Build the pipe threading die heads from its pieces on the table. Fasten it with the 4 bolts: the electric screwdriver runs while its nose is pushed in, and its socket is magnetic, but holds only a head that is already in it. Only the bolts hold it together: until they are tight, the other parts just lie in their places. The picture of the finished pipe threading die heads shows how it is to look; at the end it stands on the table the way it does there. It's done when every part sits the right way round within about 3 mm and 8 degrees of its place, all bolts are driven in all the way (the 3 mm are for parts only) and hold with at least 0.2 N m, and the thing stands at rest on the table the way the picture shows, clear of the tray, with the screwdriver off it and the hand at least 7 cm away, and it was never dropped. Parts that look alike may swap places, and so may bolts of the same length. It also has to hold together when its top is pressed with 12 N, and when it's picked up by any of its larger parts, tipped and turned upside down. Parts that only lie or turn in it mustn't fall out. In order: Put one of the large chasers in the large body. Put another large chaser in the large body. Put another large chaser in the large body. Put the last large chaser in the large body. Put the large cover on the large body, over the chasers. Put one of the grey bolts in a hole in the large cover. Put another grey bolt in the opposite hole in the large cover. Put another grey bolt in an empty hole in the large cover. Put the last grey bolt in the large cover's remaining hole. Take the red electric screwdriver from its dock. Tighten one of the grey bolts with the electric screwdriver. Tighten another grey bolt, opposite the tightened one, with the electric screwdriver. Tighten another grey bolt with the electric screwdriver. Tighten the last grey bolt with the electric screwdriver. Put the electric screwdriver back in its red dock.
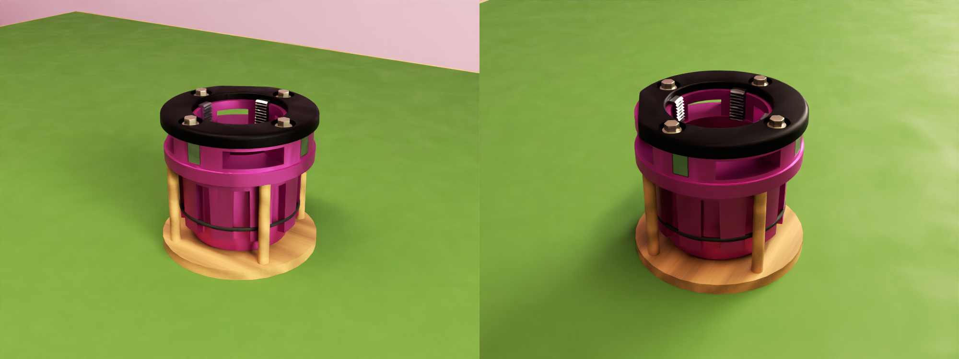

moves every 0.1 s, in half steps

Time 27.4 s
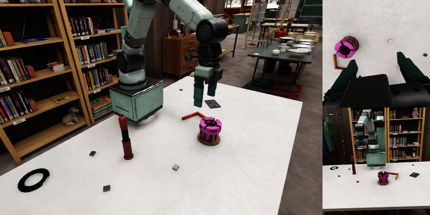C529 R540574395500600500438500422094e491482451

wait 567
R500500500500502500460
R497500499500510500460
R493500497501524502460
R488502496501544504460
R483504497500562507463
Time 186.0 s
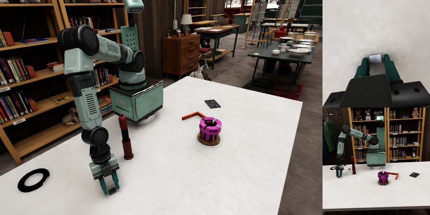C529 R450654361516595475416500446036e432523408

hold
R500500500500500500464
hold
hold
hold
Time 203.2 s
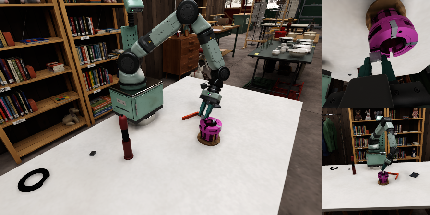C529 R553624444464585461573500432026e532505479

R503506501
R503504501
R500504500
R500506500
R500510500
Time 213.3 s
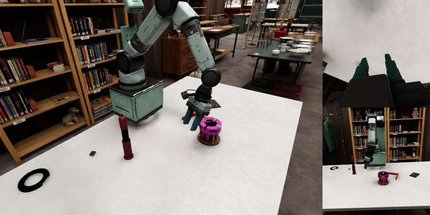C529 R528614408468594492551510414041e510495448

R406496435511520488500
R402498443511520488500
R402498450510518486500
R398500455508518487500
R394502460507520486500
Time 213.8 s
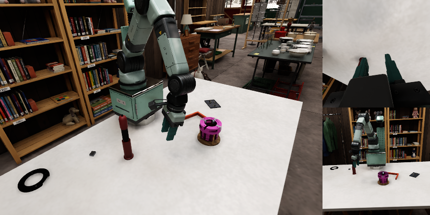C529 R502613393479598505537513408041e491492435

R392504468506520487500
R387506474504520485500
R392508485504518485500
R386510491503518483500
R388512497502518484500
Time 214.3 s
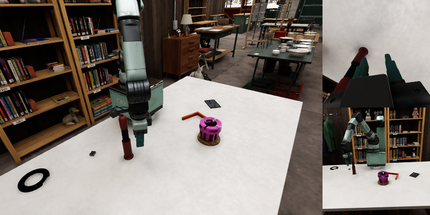C529 R474615388493599512522513403041e469491428

R388514505499520484500
R392514511499518484500
R390514518499518484500
R394516525497518485500
R397520532495520484500e407508516
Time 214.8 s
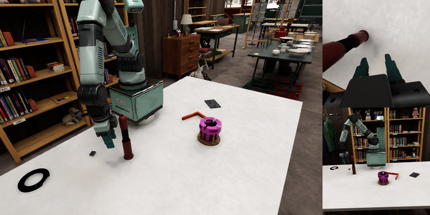C529 R445619391510599510507510401041e444491428

R401526539495520484500
R406532546495520484500
R408540553493520486500
R417548555491518487500
R429554552492516488500
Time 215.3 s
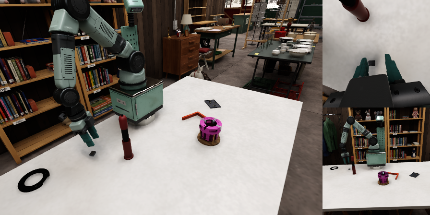C529 R422628403524597501491504400041e418497435

R442560546493514490500
R459560536494512494500
R474556527495508496500
R488544515
R493534507
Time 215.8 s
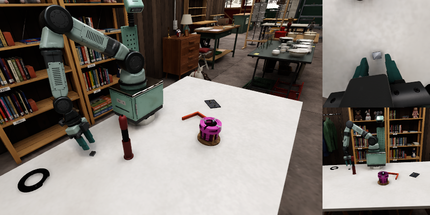C529 R412642412529595495483500402041e399509440

R497520499
R497512499
hold
hold
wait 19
R500500500500502500495
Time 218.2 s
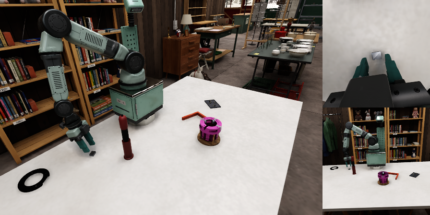C529 R412645412529596495483500402041e398511439

R500506500
R501512502500500500500
R501522502
R500532500
R500532500
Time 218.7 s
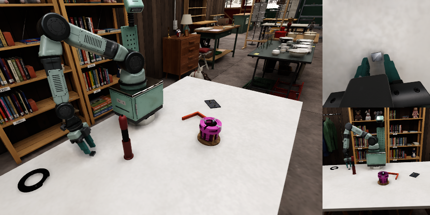C529 R412649412529596495482500402036e396515438

R500526500
R500516500
R500510500
hold
hold
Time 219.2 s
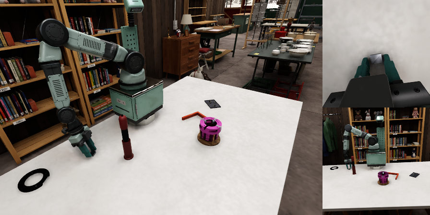C529 R412654412529596495482500402036e394519437

R500500500500500500464
hold
hold
hold
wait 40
R500494500
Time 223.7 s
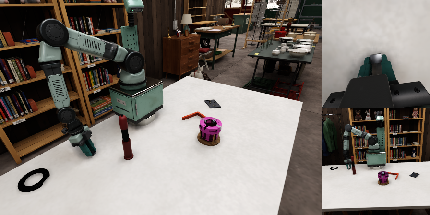C529 R412654412529596495482500402026e394519437

R500484500
R507464496503502498500
R516446487508506494500
R531430475516512492500e565444479
R546422465523518492500
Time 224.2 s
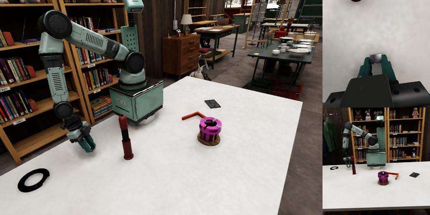C529 R415643410532595499478506403026e401510436

R567426456532522491500
R580440454538526489500
R591454456543528493500
R599464458545528496500
R605474467549526501500
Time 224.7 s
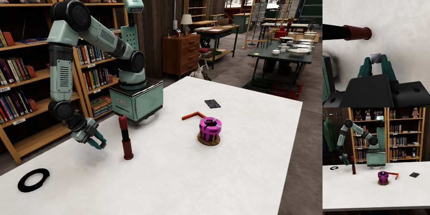C529 R436628398540589522458539418026e425504422

R608482474549526506500
R610488482549524513500
R614492487551522519500
R613496497552520523500
R614500506549520527500
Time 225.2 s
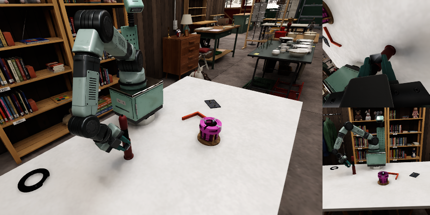C529 R464625394537578551438562452026e449512409

R613504514546518534500
R608510522545516540500
R608516532544514545500
R607520539542512549500
R599528545537508552500
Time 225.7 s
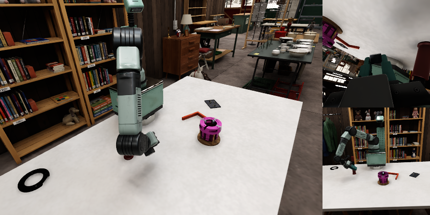C529 R493628400520562576413546485026e477526404

R590538546532506556500
R584550550529504555500
R570558547525504548500
R547560538519502536500
R533560528512500526500
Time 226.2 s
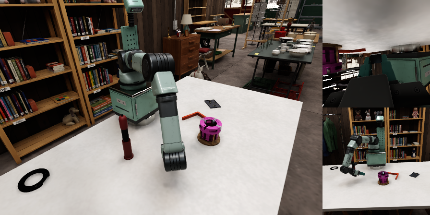C529 R512641412499546589400508495026e499548406

R518550517507500514500
R508540509503500508500
R503526505
R503514501
R502506499
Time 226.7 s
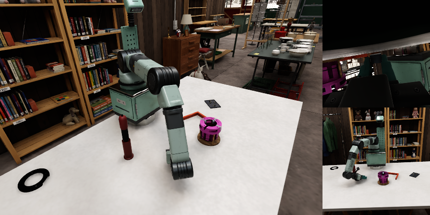C529 R515650414495543590400500495026e502558406

R500502500
hold
hold
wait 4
R500502500
R500506500
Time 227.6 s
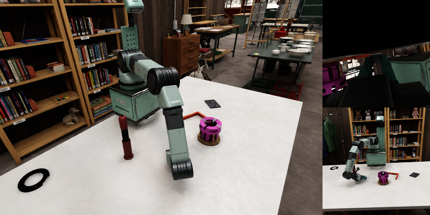C529 R515650414495543590400500495026e502558406

R500508500
R500508500
R500506500
R500500500
hold
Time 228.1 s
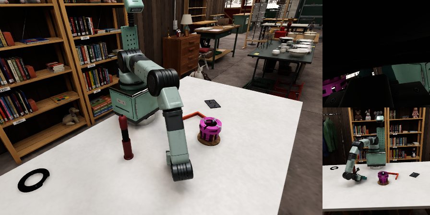C529 R514651414495543590400500495026e502560406

hold
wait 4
R500500500500500500514
R500500500500500500510
hold
hold
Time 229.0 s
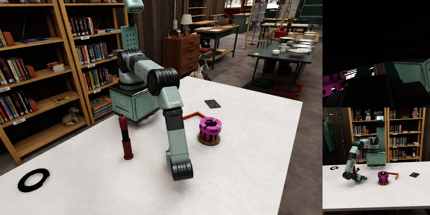C529 R515651414495543590400500495036e502559406

hold
R501500502493502500500
R499500503483502499500
R501500504466504499500
R501500504453504498500
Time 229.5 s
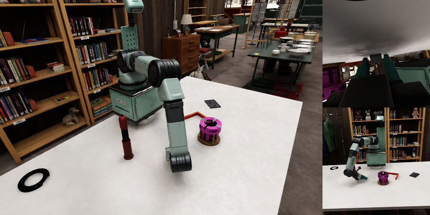C529 R515651415497553584400500496036e503551407

R501498504444504499500
R499500503444506499500
R499498503454504499500
R498498501468502499500
R499500498484500501500
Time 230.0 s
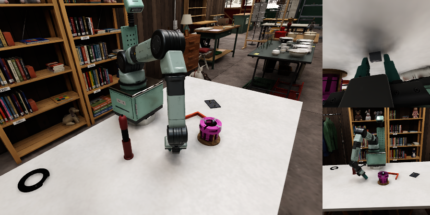C529 R514651416500583556400500500036e507528416

hold
hold
R500500500
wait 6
R500500500499500498465
hold
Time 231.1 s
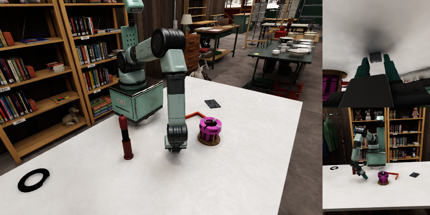C529 R514651416500585553400500500033e507527416

hold
hold
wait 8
R501496502
R501486502
R504468502
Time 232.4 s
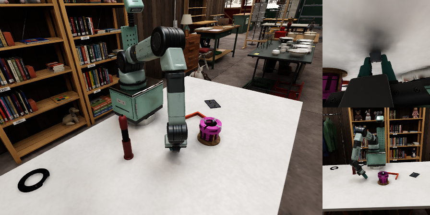C529 R515649416500585553400501500026e507526417

R508448502500496500500
R521428506500488500500
R533414514498478501500
R550412522498470501500
R563420526498462501500
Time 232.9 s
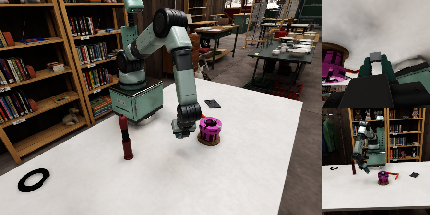C529 R523630419492585552401500483026e509512427

R576432531501454502500
R585448537501448502500
R590464539500446500500
R586478536500448500500
R580490534500452500500
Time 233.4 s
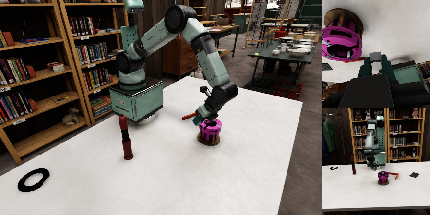C529 R545619428469585542419500441026e521510442

R568502530502460499500
R547512520502472499500
R529518512502484499500
R513518506500492500500
R504514502
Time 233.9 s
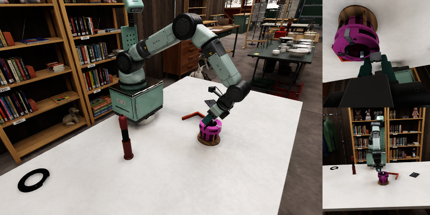C529 R554622432462585536431500427026e528516446

hold
R500502500
hold
R500500500
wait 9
R500502500
R500504500
R500508500500498500500
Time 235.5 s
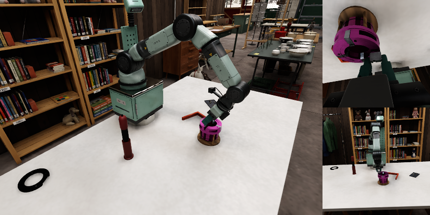C529 R554623432462585536431500427026e529517446

R499508498500496500500
R500508500
R500504500
R500506500
R500508500
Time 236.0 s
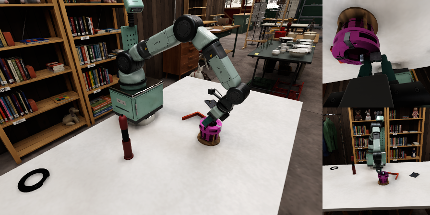C529 R554625432461585536433500426026e529518446

R500510500
R500510500
R500500500
hold
hold
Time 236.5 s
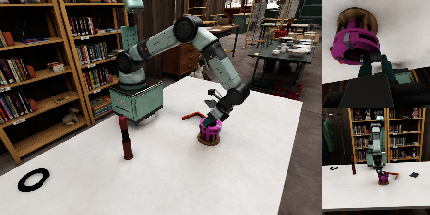C529 R554625432461585536433500426026e529519445

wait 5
R500496500
R500494500
R500494500
hold
hold
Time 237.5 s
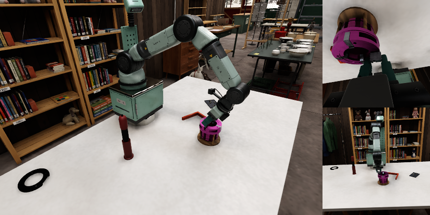C529 R554625432461585536433500426026e529518446

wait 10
R500502500
R500504500500498500500
R500508500
R500510500
R500510500
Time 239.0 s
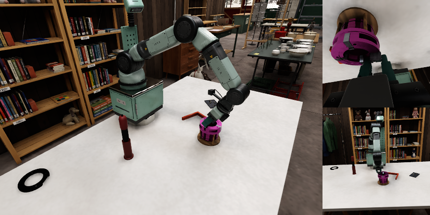C529 R553626432461585536433500426026e530519446

R500514500
R500496500
hold
hold
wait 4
R502496499
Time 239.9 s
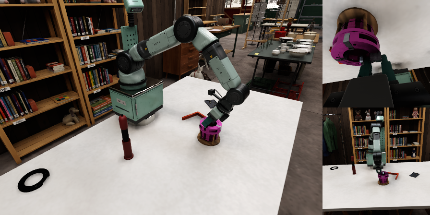C529 R553626432461585535433500426026e529519446

R500492500
R500492500
hold
hold
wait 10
R500502500
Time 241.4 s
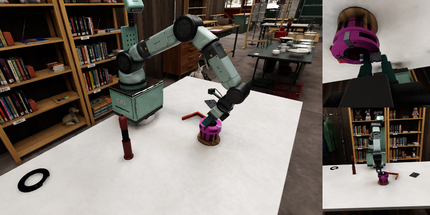C529 R553625432461585535433500426026e529518446

hold
R500506500
R500510500
R500512500
R501510502
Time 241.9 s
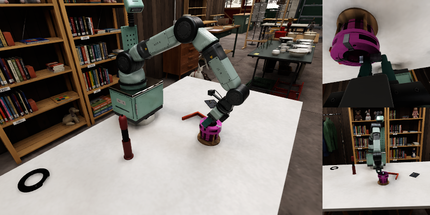C529 R553626432461585535433500426026e530519445

R500510500
R500512500
R500512500
R500512500
R501510502
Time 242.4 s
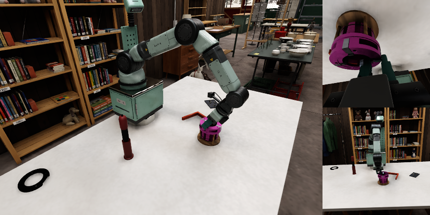C529 R554629432461585535433500426026e531521445

R501508502
R501506502
R501508502
R501512502
R500500500500500500500
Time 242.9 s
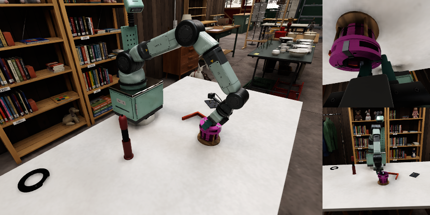C529 R554630432460585536433500426026e531522445

hold
hold
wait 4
R501500502500500500514
R500500500500500500508
hold
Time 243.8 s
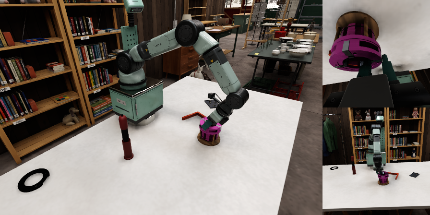C529 R554630432461585536433500426035e531522445

hold
hold
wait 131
R500498500
R500492500500500500517
R500480500
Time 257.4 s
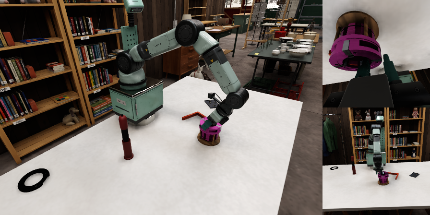C529 R554630432461585536433500426034e531522445

R500468500
R486460478501498494500
R460458447504494485500
R440462420507492478500
R431472414509490477500
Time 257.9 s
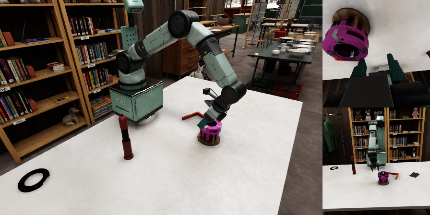C529 R547620423467587537436508424051e522513440

R423480412506490477500
R420486416505490478500
R417488421503490479500
R415490426502488477500
R415492429500488478500
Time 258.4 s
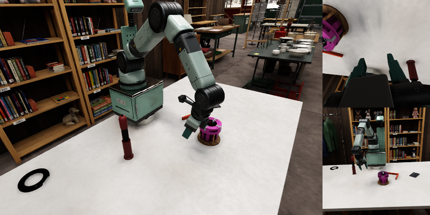C529 R526616402482591538447523419051e504506428

R413494433500488481500
R406494435498490482500
R405496440496490483500
R406498445496488483500
R404500449495488484500
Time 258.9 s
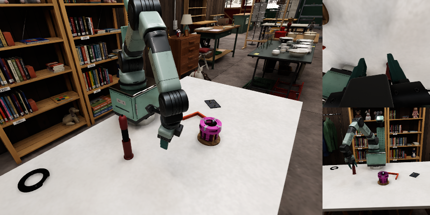C529 R502615386493594535460529413051e486503420

R399500452493488486500
R395500454493488486500
R397502460494488487500
R398502465492490488500
R394504470491490489500
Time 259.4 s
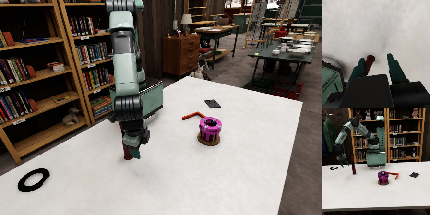C529 R476615375502596529472528408051e467502416

R393506472489488491500
R392508478490488492500
R391508481491488494500
R391508484491488494500
R390508486489488495500
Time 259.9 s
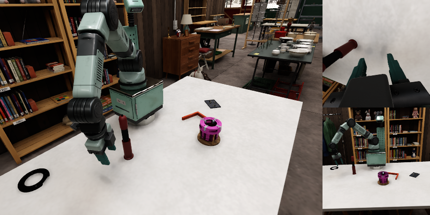C529 R448617370506598521484522404051e450503416

R388510490489488495500
R389512495491488497500
R390514501491488497500
R391512505490488499500
R388514509490488499500
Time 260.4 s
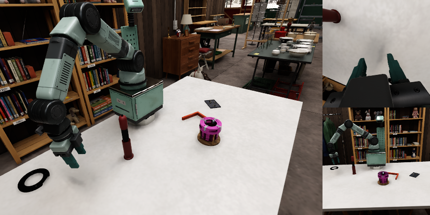C529 R419620369507599513495514401051e432506418

R393514513490488499500
R392516518491488501500
R392518521492488503500
R397522525492488503500
R395526529492488503500
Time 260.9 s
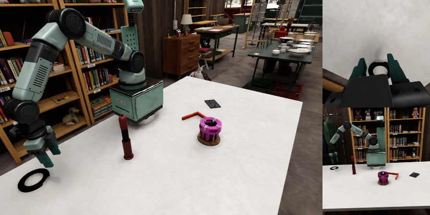C529 R392625374506600506506506400051e416510423

R400530530492488503500e447526518
R402536533493488504500
R411540532493490504500
R420544531496490505500
R436546526498492504500
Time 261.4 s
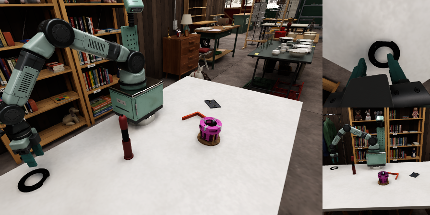C529 R368634382502600501516501401051e402518428

R454548521498494504500
R469544515497496502500
R481538508
R491526504
R498516501
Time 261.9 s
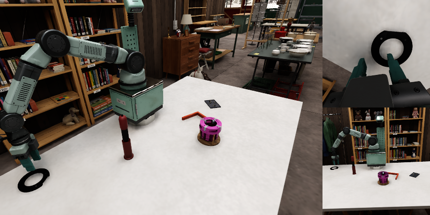C529 R360644386501600500520500402051e396527429

R500508500
hold
hold
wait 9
R500500500500500500488
R500506500
